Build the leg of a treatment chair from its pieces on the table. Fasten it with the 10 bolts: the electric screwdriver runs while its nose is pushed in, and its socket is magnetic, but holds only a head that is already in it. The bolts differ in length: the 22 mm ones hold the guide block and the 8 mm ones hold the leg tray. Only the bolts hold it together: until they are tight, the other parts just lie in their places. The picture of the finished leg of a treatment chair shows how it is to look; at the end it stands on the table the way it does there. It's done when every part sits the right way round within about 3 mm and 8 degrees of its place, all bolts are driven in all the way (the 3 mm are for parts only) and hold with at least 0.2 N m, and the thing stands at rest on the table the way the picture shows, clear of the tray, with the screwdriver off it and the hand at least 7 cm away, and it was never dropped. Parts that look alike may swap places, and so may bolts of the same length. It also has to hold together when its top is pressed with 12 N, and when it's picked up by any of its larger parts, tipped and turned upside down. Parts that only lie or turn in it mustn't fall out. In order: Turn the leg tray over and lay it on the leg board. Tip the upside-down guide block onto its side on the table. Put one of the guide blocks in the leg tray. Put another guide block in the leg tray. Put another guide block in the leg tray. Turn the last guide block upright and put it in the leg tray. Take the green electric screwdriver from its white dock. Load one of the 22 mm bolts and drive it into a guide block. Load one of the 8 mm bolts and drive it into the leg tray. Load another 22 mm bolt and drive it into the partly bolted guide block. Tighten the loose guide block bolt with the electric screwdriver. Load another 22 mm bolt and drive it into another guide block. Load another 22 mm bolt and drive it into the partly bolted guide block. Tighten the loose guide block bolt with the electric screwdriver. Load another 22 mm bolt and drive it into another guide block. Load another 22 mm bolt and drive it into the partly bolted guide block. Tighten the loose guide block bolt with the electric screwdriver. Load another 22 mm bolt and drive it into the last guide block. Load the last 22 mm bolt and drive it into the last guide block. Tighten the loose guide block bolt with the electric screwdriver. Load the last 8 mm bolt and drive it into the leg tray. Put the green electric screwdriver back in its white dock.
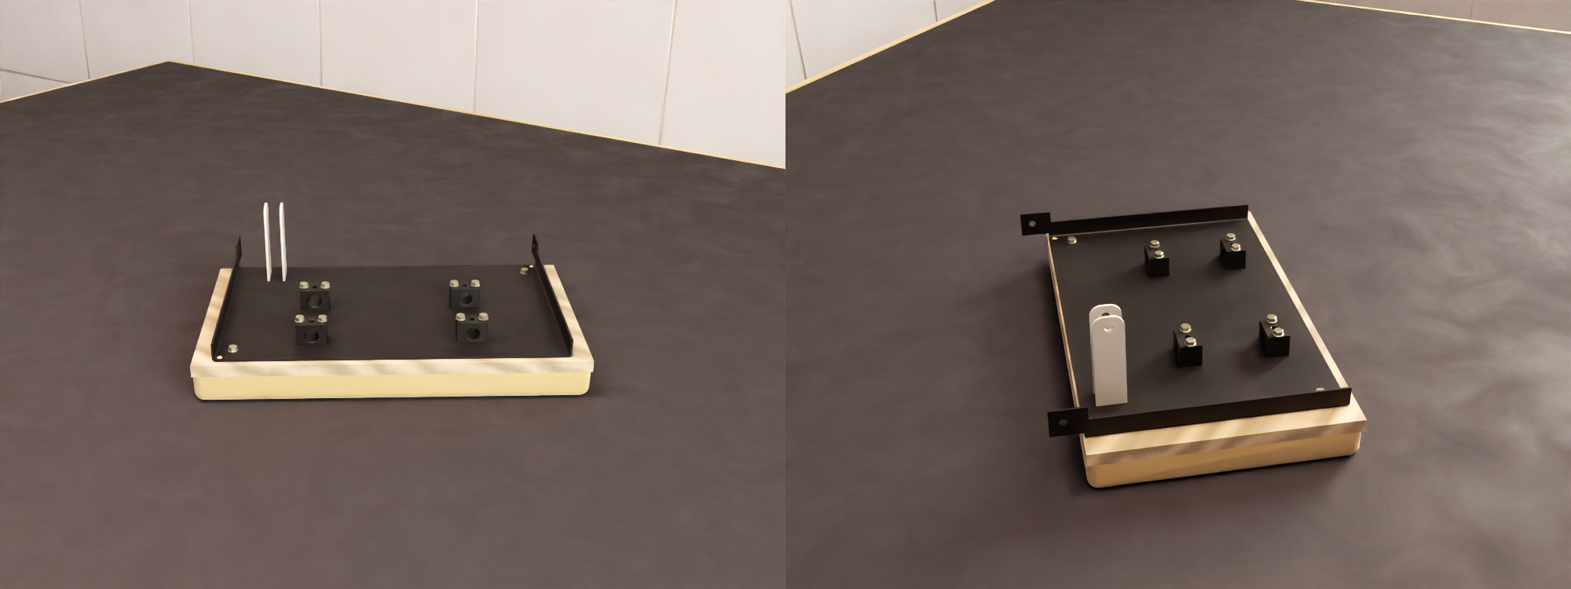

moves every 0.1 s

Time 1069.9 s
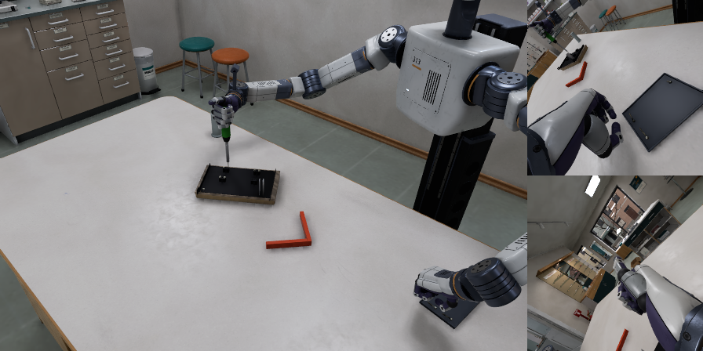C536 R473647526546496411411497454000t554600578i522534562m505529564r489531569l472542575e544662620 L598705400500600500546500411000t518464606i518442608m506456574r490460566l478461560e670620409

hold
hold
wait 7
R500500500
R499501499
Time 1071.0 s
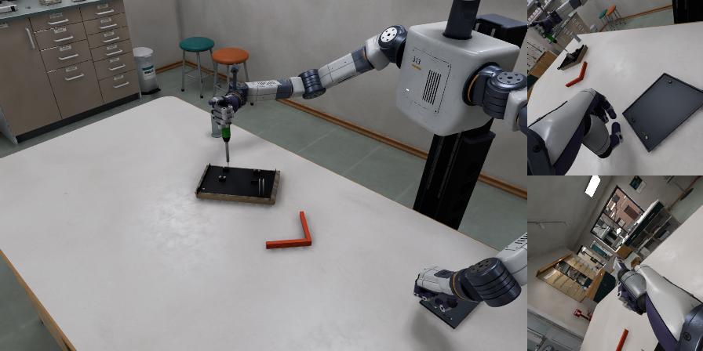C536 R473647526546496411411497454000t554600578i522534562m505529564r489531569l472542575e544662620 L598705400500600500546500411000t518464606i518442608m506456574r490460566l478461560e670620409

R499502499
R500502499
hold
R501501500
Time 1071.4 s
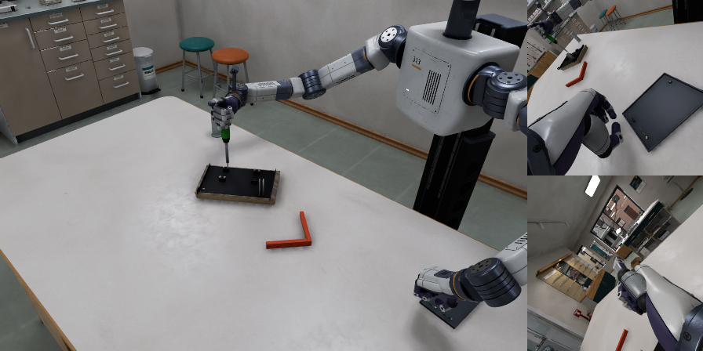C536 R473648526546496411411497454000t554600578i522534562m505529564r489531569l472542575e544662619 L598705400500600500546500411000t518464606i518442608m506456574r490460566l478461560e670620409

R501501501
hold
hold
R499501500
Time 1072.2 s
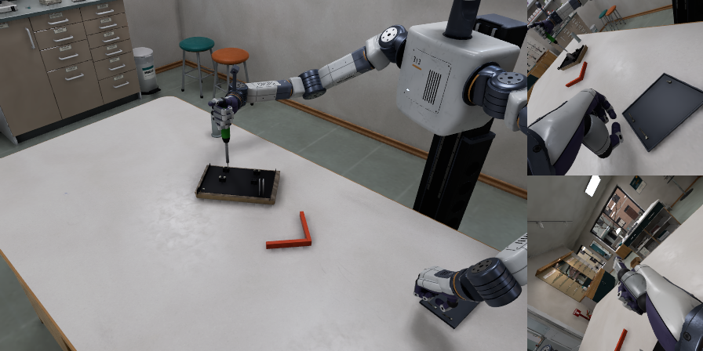C536 R473648526546497411411497454000t554600578i522534562m505529564r489531569l472542575e543662619 L598705400500600500546500411000t518464606i518442608m506456574r490460566l478461560e670620409

hold
hold
hold
hold
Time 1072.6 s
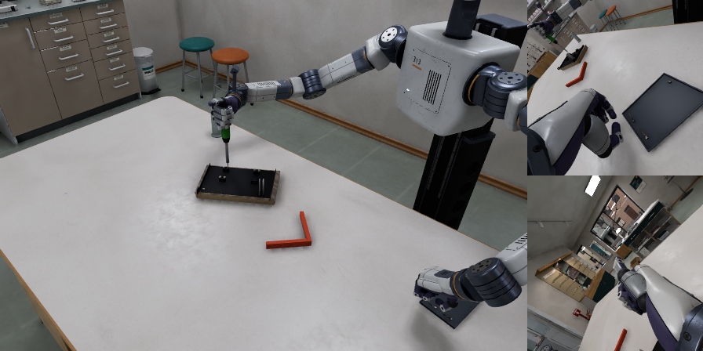C536 R473648526546497411411497454000t554600578i522534562m505529564r489531569l472542575e543662619 L598705400500600500546500411000t518464606i518442608m506456574r490460566l478461560e670620409

hold
hold
hold
hold
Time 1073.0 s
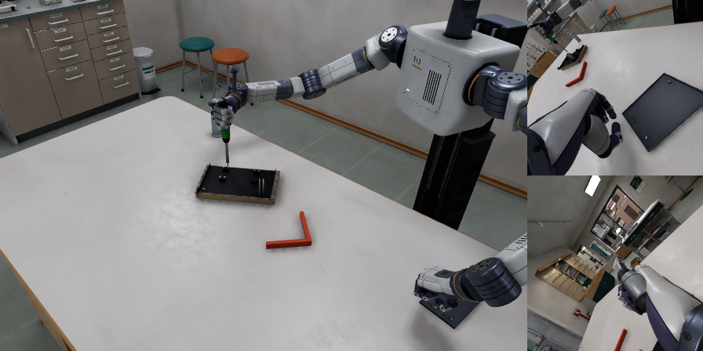C536 R473648526546497411411497454000t554600578i522534562m505529564r489531569l472542575e543662619 L598705400500600500546500411000t518464606i518442608m506456574r490460566l478461560e670620409

hold
hold
hold
hold
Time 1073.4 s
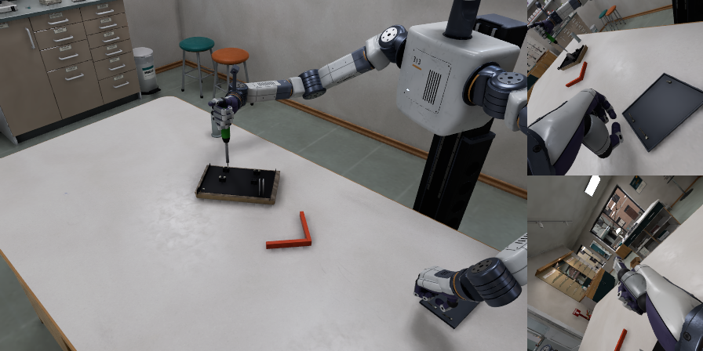C536 R473648526546497411411497454000t554600578i522534562m505529564r489531569l472542575e543662619 L598705400500600500546500411000t518464606i518442608m506456574r490460566l478461560e670620409

R500500500
R500498499
hold
R501498498
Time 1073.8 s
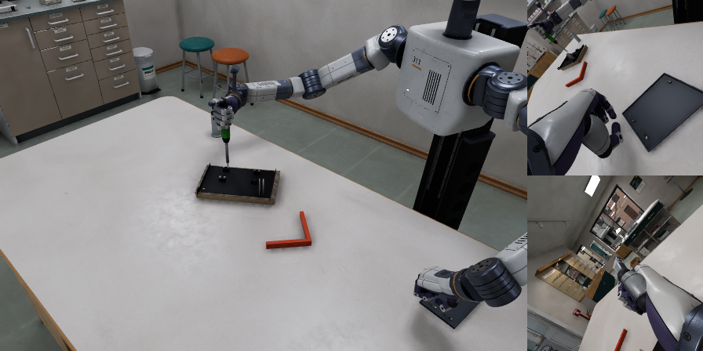C536 R473648526546497411411497454000t554600578i522534562m505529564r489531569l472542575e543662619 L598705400500600500546500411000t518464606i518442608m506456574r490460566l478461560e670620409

R501498498
R501498498
hold
hold
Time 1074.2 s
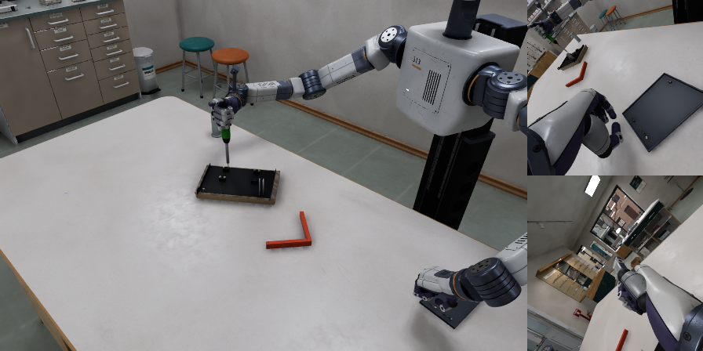C536 R473648525546496411411497454000t554600578i522534562m505529564r489531569l472542575e543662619 L598705400500600500546500411000t518464606i518442608m506456574r490460566l478461560e670620409

hold
hold
R500500502499500500500
R500500504
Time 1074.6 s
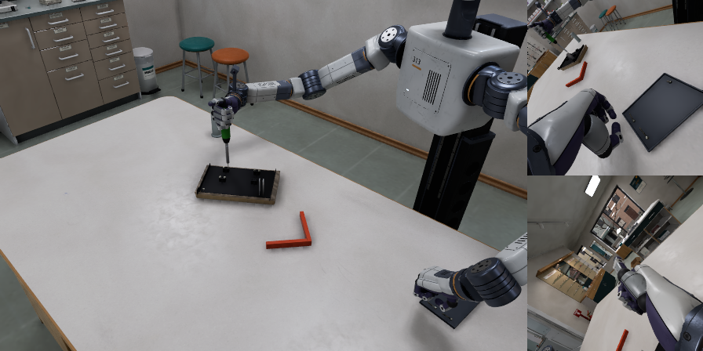C536 R473648525546495411411497454000t554600578i522534562m505529564r489531569l472542575e544662619 L598705400500600500546500411000t518464606i518442608m506456574r490460566l478461560e670620409

R501501504
hold
R501501501
R500501500
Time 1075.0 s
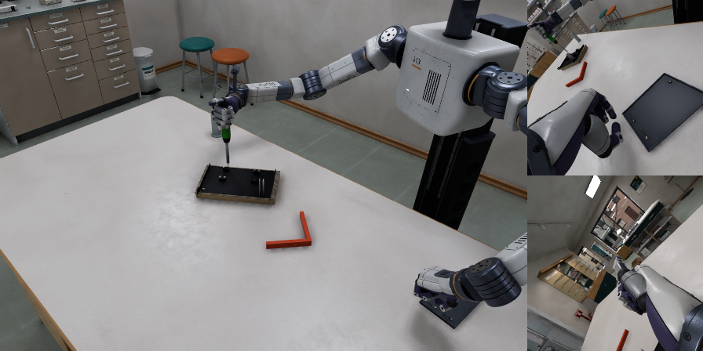C536 R473648526546495411411497454000t554600578i522534562m505529564r489531569l472542575e544662619 L598705400500600500546500411000t518464606i518442608m506456574r490460566l478461560e670620409

hold
R500500499
hold
hold
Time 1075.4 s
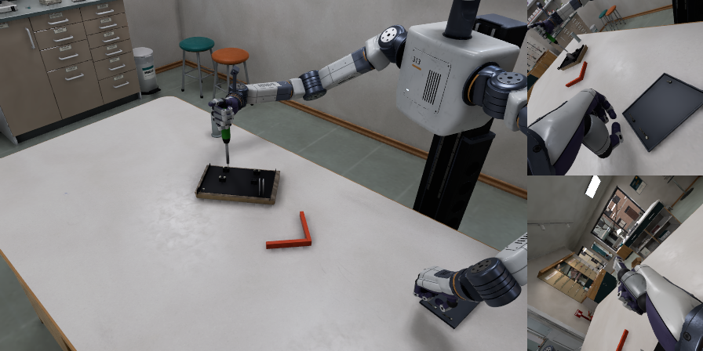C536 R473648526546495412411497454000t554600578i522534562m505529564r489531569l472542575e544663619 L598705400500600500546500411000t518464606i518442608m506456574r490460566l478461560e670620409

hold
hold
hold
hold
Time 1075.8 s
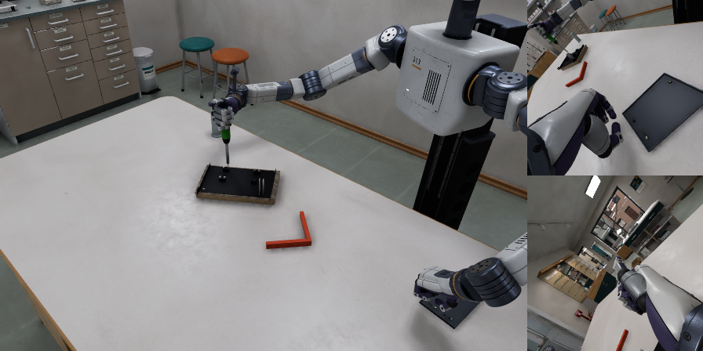C536 R473648526546495412411497454000t554600578i522534562m505529564r489531569l472542575e544663619 L598705400500600500546500411000t518464606i518442608m506456574r490460566l478461560e670620409

hold
hold
hold
hold
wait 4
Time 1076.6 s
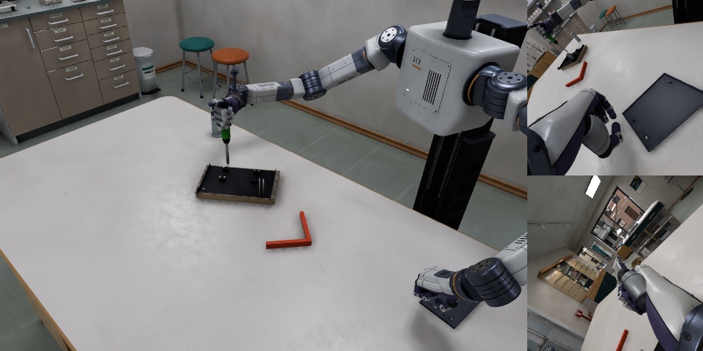C536 R473648526546495412411497454000t554600578i522534562m505529564r489531569l472542575e544663619 L598705400500600500546500411000t518464606i518442608m506456574r490460566l478461560e670620409

hold
R500500500
R500502500
R500503500
R500504500
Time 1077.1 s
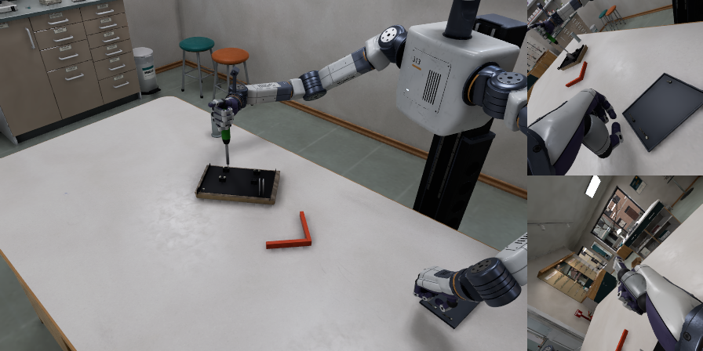C536 R473649526546495412411497454000t554600578i522534562m505529564r489531569l472542575e544663619 L598705400500600500546500411000t518464606i518442608m506456574r490460566l478461560e670620409

R500503499
R500503499
R500502499
R500502500
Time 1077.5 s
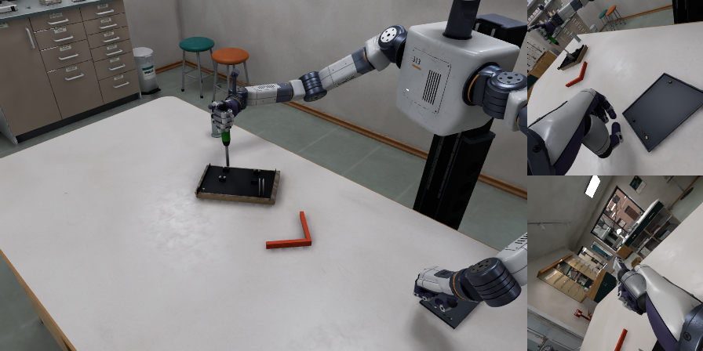C536 R473651526546495412411497454000t554600578i522534562m505529564r489531569l472542575e544663618 L598705400500600500546500411000t518464606i518442608m506456574r490460566l478461560e670620409

hold
hold
hold
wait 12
R501499501500500501500
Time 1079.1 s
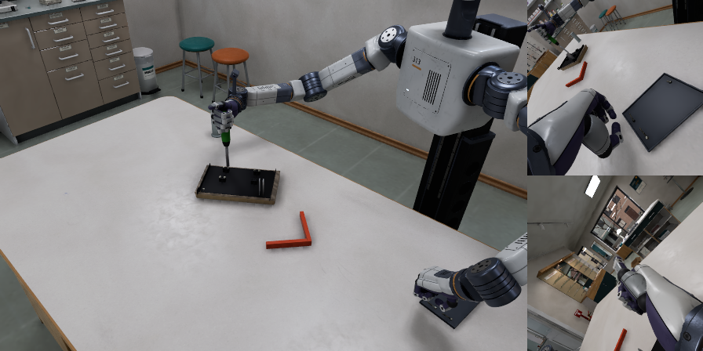C536 R473651526546495412411497454000t554600578i522534562m505529564r489531569l472542575e544663618 L598705400500600500546500411000t518464606i518442608m506456574r490460566l478461560e670620409

hold
R501500500
R501500499
R501500500
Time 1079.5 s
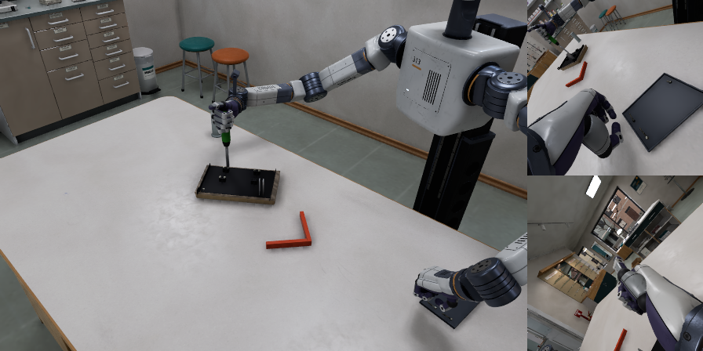C536 R473651526546495412411496454000t554600578i522534562m505529564r489531569l472542575e545664618 L598705400500600500546500411000t518464606i518442608m506456574r490460566l478461560e670620409

R501500501
hold
R500500501
R499500501
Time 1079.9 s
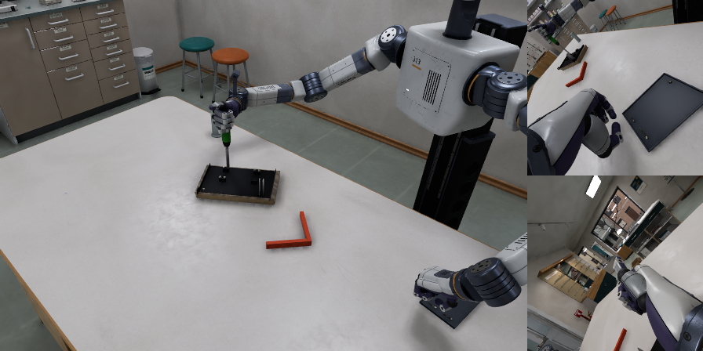C536 R473651526546495412411496454000t554600578i522534562m505529564r489531569l472542575e545664618 L598705400500600500546500411000t518464606i518442608m506456574r490460566l478461560e670620409

R498501500
R499501499
R500501498
R501500498
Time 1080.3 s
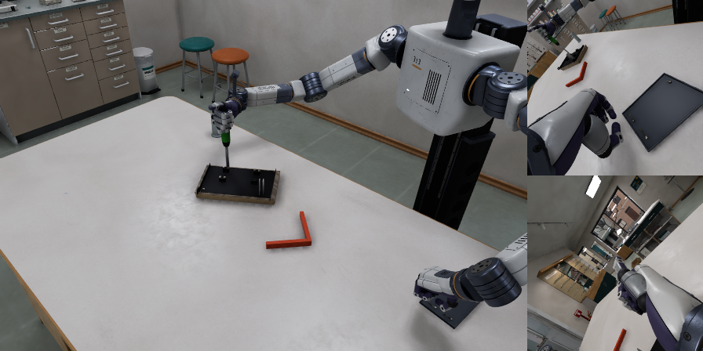C536 R473652526546495412411496454000t554600578i522534562m505529564r489531569l472542575e545664617 L598705400500600500546500411000t518464606i518442608m506456574r490460566l478461560e670620409

R502500499
hold
R501500502
R500500501
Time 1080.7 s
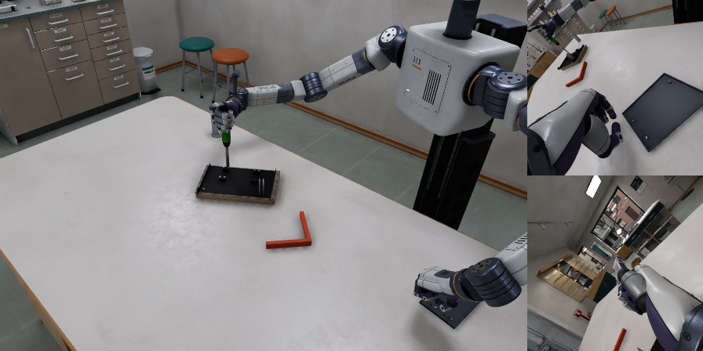C536 R473652526546495412411496454000t554600578i522534562m505529564r489531569l472542575e545664618 L598705400500600500546500411000t518464606i518442608m506456574r490460566l478461560e670620409

R499500501
hold
hold
hold
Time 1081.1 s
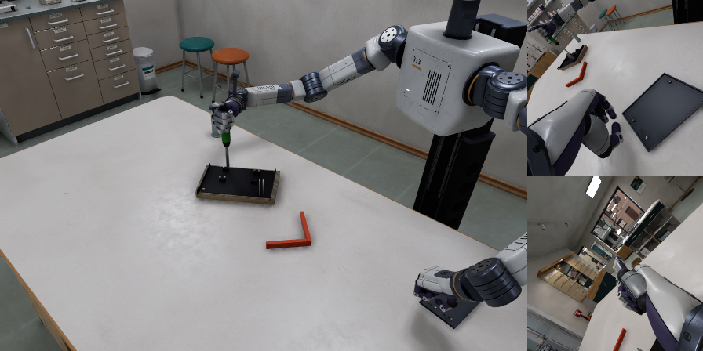C536 R473652526546495412411496454000t554600578i522534562m505529564r489531569l472542575e545664618 L598705400500600500546500411000t518464606i518442608m506456574r490460566l478461560e670620409

hold
hold
hold
hold
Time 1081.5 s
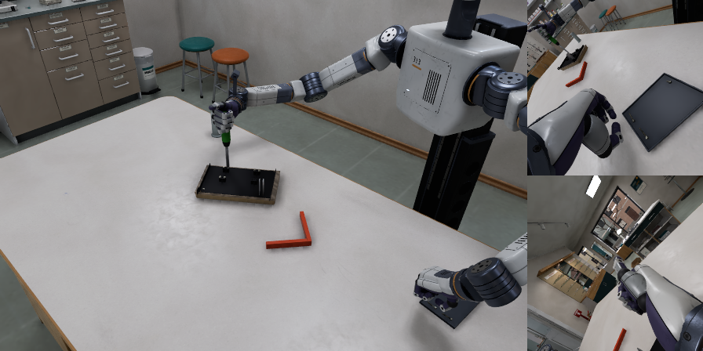C536 R473652526546495412411496454000t554600578i522534562m505529564r489531569l472542575e545664618 L598705400500600500546500411000t518464606i518442608m506456574r490460566l478461560e670620409

hold
hold
hold
hold
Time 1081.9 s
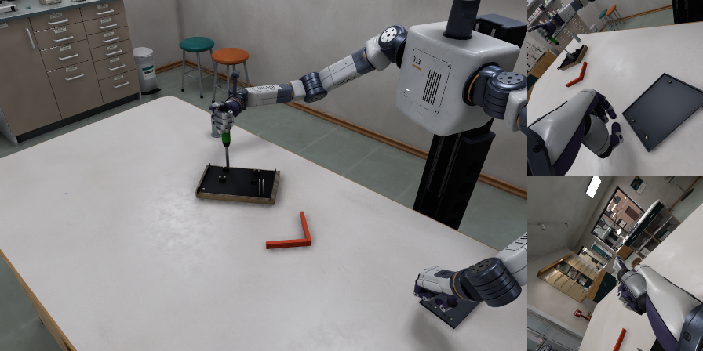C536 R473652526546495412411496454000t554600578i522534562m505529564r489531569l472542575e545664618 L598705400500600500546500411000t518464606i518442608m506456574r490460566l478461560e670620409

hold
hold
hold
hold
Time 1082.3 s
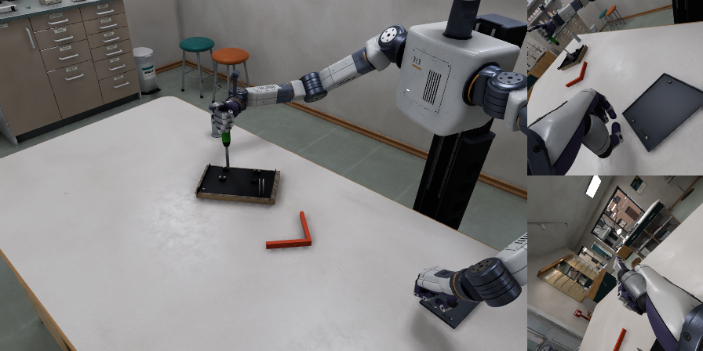C536 R473652526546495412411496454000t554600578i522534562m505529564r489531569l472542575e545664618 L598705400500600500546500411000t518464606i518442608m506456574r490460566l478461560e670620409

hold
R500499499
R499499499
hold
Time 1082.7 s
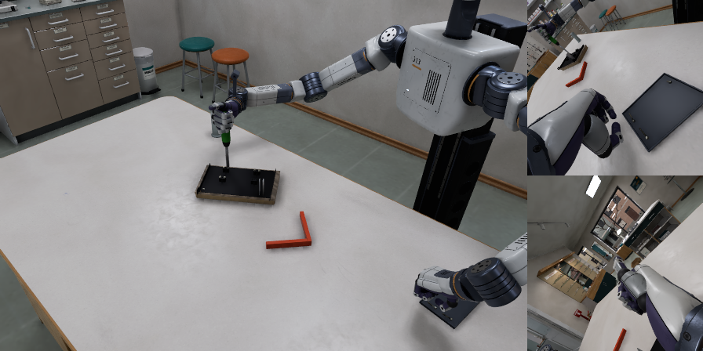C536 R473652526546495412411496454000t554600578i522534562m505529564r489531569l472542575e545664618 L598705400500600500546500411000t518464606i518442608m506456574r490460566l478461560e670620409

R500499499
R501499500
hold
hold
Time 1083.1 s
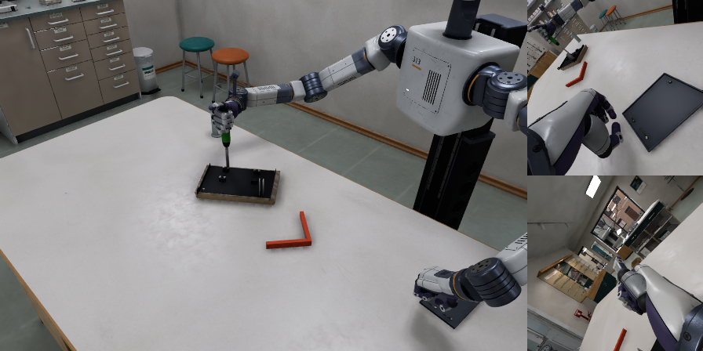C536 R473652526546495412411496454000t554600578i522534562m505529564r489531569l472542575e545664618 L598705400500600500546500411000t518464606i518442608m506456574r490460566l478461560e670620409

R500499501
R499500501
hold
R499500499
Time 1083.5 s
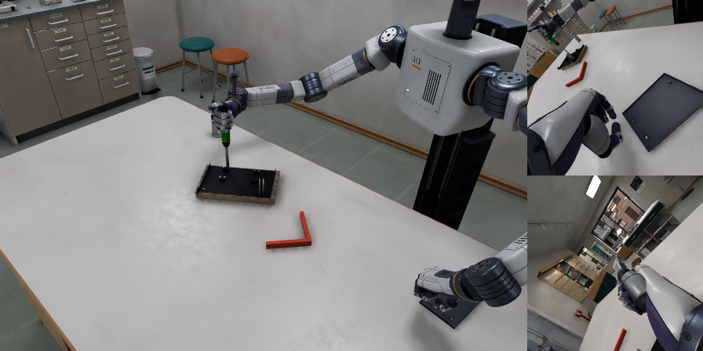C536 R473652526546494412411496454000t554600578i522534562m505529564r489531569l472542575e545664617 L598705400500600500546500411000t518464606i518442608m506456574r490460566l478461560e670620409

R500500498
R501501498
R502501499
R502500501
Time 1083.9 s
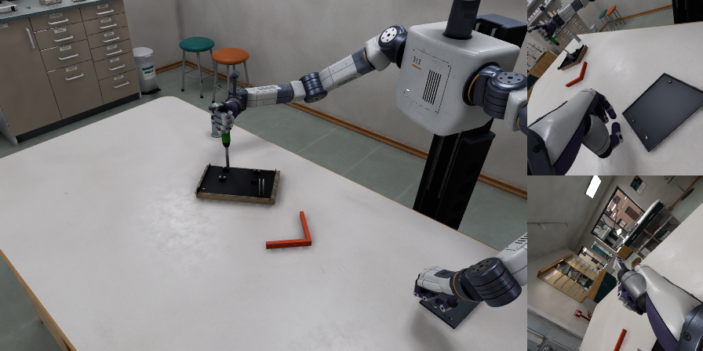C536 R473652525546495412411496454000t554600578i522534562m505529564r489531569l472542575e545664617 L598705400500600500546500411000t518464606i518442608m506456574r490460566l478461560e670620409

hold
R499500501
hold
hold
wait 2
